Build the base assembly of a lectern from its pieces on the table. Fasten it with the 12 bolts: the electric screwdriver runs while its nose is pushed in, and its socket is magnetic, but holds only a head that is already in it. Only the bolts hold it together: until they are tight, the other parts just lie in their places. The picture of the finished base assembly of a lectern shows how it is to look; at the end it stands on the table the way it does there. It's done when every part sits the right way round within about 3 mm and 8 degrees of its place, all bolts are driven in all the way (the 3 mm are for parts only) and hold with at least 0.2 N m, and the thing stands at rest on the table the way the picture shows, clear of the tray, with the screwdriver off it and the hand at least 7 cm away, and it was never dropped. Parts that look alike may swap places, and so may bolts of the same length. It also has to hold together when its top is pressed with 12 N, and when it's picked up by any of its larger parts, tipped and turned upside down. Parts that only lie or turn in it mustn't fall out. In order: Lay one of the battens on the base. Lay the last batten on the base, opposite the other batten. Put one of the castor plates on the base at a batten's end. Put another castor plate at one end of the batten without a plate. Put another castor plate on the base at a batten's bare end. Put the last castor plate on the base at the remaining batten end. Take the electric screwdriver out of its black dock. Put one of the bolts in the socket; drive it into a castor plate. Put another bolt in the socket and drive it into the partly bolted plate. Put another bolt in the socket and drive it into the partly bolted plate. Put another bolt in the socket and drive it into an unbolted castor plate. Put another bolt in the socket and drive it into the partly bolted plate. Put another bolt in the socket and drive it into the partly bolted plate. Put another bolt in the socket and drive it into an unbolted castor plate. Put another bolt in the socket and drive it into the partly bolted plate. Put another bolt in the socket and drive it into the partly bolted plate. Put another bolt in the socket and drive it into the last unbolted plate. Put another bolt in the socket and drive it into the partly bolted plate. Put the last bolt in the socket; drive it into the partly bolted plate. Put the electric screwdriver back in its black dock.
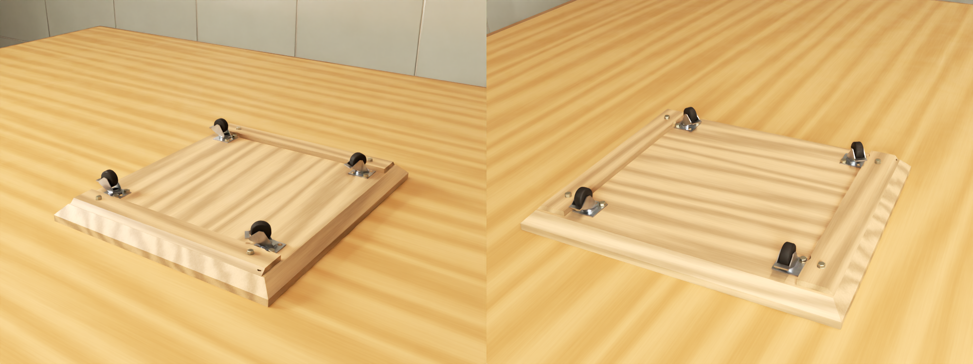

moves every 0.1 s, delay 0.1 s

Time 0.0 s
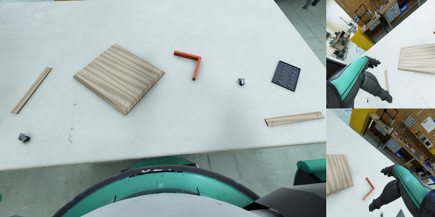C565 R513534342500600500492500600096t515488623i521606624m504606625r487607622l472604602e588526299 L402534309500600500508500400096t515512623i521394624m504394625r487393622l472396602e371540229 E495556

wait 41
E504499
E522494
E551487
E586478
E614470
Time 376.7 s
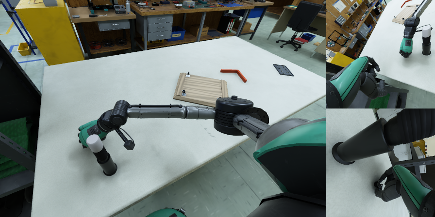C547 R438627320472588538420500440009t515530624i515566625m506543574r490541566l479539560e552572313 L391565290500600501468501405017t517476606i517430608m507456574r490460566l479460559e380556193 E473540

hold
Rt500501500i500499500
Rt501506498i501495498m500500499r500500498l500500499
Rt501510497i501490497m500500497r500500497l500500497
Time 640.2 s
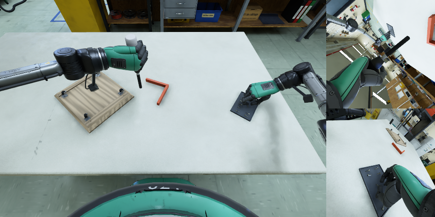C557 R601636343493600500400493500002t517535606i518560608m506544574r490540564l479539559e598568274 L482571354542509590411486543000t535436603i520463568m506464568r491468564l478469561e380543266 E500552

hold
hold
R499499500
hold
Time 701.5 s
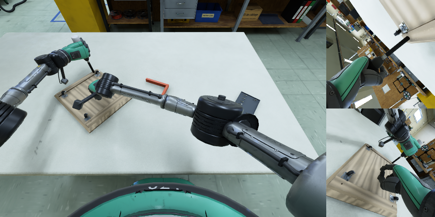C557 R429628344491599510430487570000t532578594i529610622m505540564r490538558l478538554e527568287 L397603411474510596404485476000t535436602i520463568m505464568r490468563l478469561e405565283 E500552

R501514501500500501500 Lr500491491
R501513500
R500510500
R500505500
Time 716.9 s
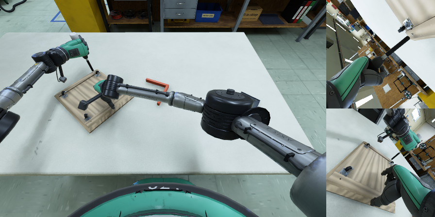C557 R438627344491599510434486574050t515503624i515593626m506543575r491540566l478539559e538568291 L397600411474510596404485476000t535436602i520463568m505464568r491468563l478469561e403565281 E500552

R551502500499509500500t500509487i500491490 Lr500490492
R552503501499509499500t500510485i500489484
R551503501499509499500t501510488i501490484e543504498 Li501492488
R551503501499510499500t501512494i501490491 Lr499491491
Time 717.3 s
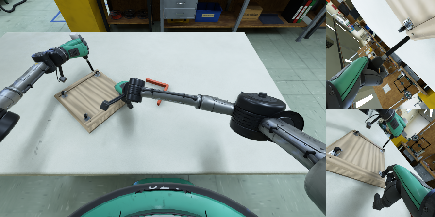C557 R460628344492599511445487583031t516515609i516579611m506543575r491540566l478539559e557572290 L397599411474510596404485476000t535436602i520463568m505464568r491468564l478469561e402565281 E500552

R552503501499510499500t501510498i501490497
R553502500499509500500t501511499i501489499
R552501500499509500500i502488500e540497489
R551502501499509499500i501493500
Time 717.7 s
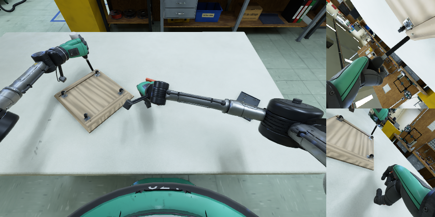C557 R482629344494599511458488590011t517528606i517566608m506543575r491540566l478539559e575572286 L397599411474510596404485476000t535436602i520463568m505464568r491468564l478469561e402565281 E500552

R550502501499509499500t501502500i501495500
R551503500499509499500t500505500i500497500
R551502500499509500500t500500499i501494498m500500499r499500499l501501499e533492484 Lm500491492
R551502500499510500500t501509495i503485493m500500497r500500497l501501498 Lr498491491
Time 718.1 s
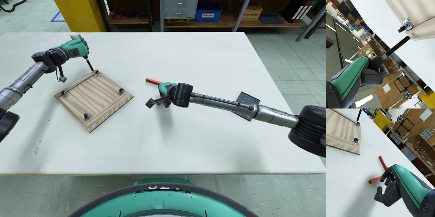C557 R504630344496599510470489595004t517532606i518560607m506543574r490540566l479539559e590570279 L397600411474510596404485476000t535436602i520463568m505464568r491468564l478469561e403565281 E500552

R552501500499510499500t502517489i504480487r500500497l501500497
R553502499499509499500t502516492i502486492m500500497r500500497l500500497
R552502500500509500500t500496504i498510506m500500502r500500502l500500502e528486481
R551503500500509500500i498510505r500500502l500500502
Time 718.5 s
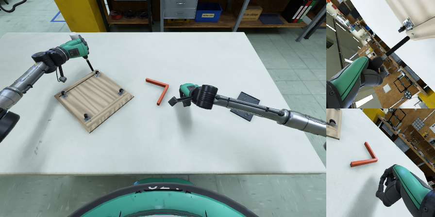C557 R527631344497599510484490598000t518539603i520551604m506543571r490540563l479539557e603565270 L397599411474510596404485476000t535436602i520463568m505464568r491468563l478469561e403565281 E500552

R551502500499509500500
R550502500499509500500t499498501r500500501l500500501
R550501501499509499500
R550501500499509499500l500500501
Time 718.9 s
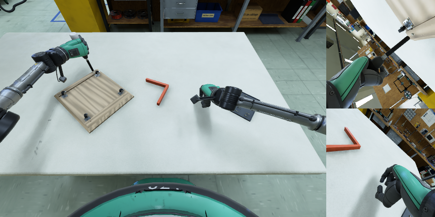C557 R549632344499600509497491600002t518535606i519560608m506543574r490540566l479539559e612560262 L397599411474510596404485476000t535436602i520463568m505464568r491468563l478469561e403565281 E500552

R550501500500510500500
R550502500500510500500e513484485 Lr499491491
R551502499499509500500
R552502499499509500500
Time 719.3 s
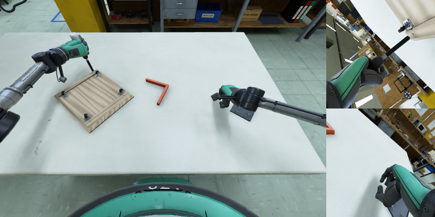C557 R571633345500600509512491599002t517535606i519560608m506543574r490540566l479539559e618553254 L397600411474510596404485476000t535436602i520463568m505464568r491468563l478469561e403565281 E500552

R552503499499509499500
R551501501500509499500
R542501500500508500500
R530501499500506500500
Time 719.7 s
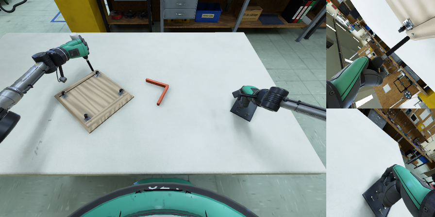C557 R592634344502600508524492597002t517535606i519560608m506543574r490540566l479539559e621549249 L397600411474510596404485476000t535436602i520463568m505464568r491468563l478469561e403565281 E500552

R516500500
R506499500
hold
Lr500490492
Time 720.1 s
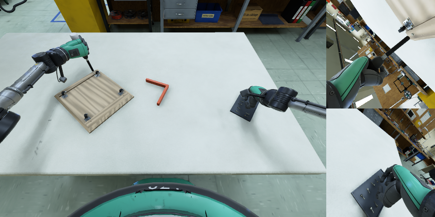C557 R596634344502600508527492596002t517535606i519560608m506543574r490540566l479539559e622548248 L397600411474510596404485476000t535436602i520463568m505464568r491468564l478469561e403565281 E500552

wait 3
Lr499491491
hold
R500500500
hold
Lr498491491
hold
R498502500500497500500
R496504501500493500500
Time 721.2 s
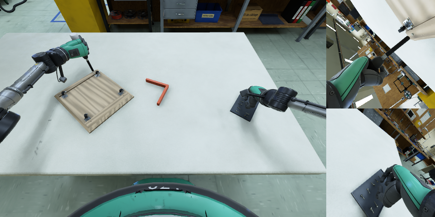C557 R596635344502600508525492596002t517535606i519560608m506543574r490540566l479539559e622549249 L397600411474510596404485476000t535436602i520463568m505464568r491468563l478469561e403565281 E500552

R493507503500489500500
R492508504500488500500
R494509503500490500500
R496508501500493500500
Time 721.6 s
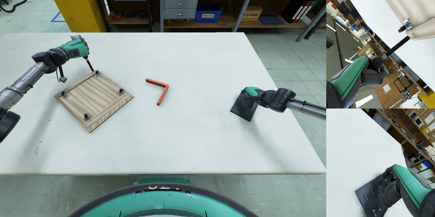C557 R593638346501600508510492599002t517535606i519560608m506543574r490540566l479539559e621550250 L397600411474510596404485476000t535436602i520463568m505464568r491468563l478469561e403565281 E500552

R499506500
R500504499
Lr499491491
R500500500
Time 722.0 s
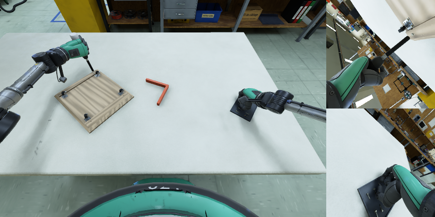C557 R593640346501600508507492599002t517535606i519560608m506543574r490540566l479539559e620551250 L397600411474510596404485476000t535436602i520463568m506464568r491468563l478469561e403565281 E500552

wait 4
R500500499
R500502499
R500503500
R500503500
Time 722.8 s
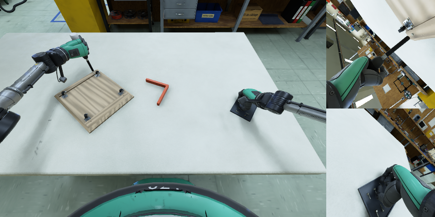C557 R593641346501600508507492599002t517535606i519560608m506543574r490540566l479539559e620551251 L397600411474510596404485476000t535436602i520463568m506464568r491468563l478469561e403565281 E500552

R500503500t500500501
hold
R500503499
Ri499500500
Rt501499501i500499500 Lr500490492
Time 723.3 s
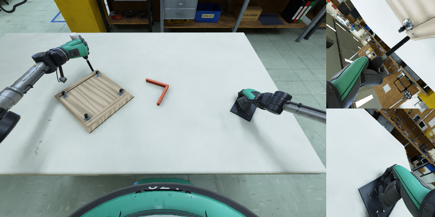C557 R592641346501600508507492599001t517535605i518560608m506543574r490540566l479539559e620552251 L397600411474510596404485476000t535436602i520463568m506464568r491468563l478469561e403565282 E500552

Rt501502500i500497499m500500499r500500499l500500499
Rt501504499i501495498m500500497r500500497l500500497
Rt501505498i501495497l501500497 Lr499491491
R501503500t501504499i501496498m500500497r500500497
Rm500500497r500500497l501501498
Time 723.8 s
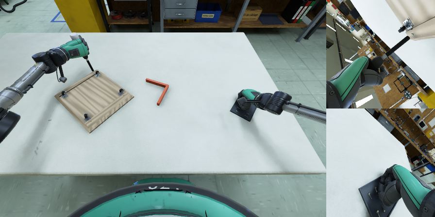C557 R592642346501600508507492599000t518540603i519554605m506543571r490540563l479539557e620552251 L397600411474510596404485476000t535436602i520463568m506464568r491468564l478469561e403565281 E500552

Rm500500497l501500498
R500502499t500502500i500498500m500500497r500500497l500500498
R500503499i500497500m500500497r500500497l500500498
Rm500500497l500500498
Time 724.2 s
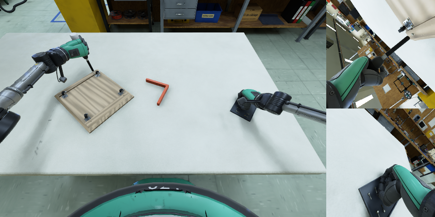C557 R592642346501600508507492599000t518540604i519554605m506544567r491540559l479540554e620552251 L397600411474510596404485476000t535436602i520463568m506464568r491468564l478469561e403565281 E500552

Rt501503500m500500497r499501498l500501498 Lr498491491
Ri501497499
R501504499m500501498l500501499
Ri501496499r500501499l500501499
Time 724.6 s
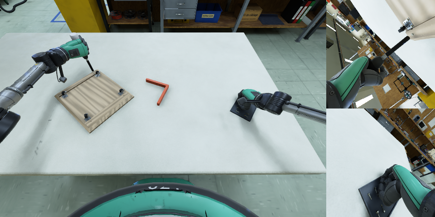C557 R593642346501600508507492599000t518541604i520554606m507544564r490541558l479541552e620552251 L397600411474510596404485476000t535436602i520463568m505464568r491468563l478469561e403565282 E500552

R500503499i500496499m500501499
Rr500501499l500501499
Rt500504499r500501499
Rr500502499
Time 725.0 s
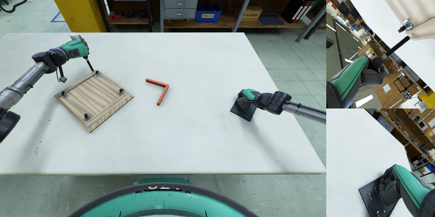C557 R592641346501600508507492599000t517541604i519554606m507545563r490542556l478542551e620552251 L397600411474510596404485476000t535436602i520463568m505464568r491468563l478469561e403565282 E500552

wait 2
Lr499491491
Re496524485 Lm500492492
R501503499
R502500497t501504498i501496498
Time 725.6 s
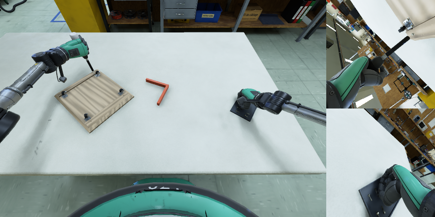C557 R592641346500600508507492599000t517541605i519554606m507545563r490543556l478542551e619557248 L397599411474510596404485476000t535436602i520463568m506464568r491468563l478469561e403565281 E500552

R502497499
R501494500t501504498i501495498
R501492500
hold
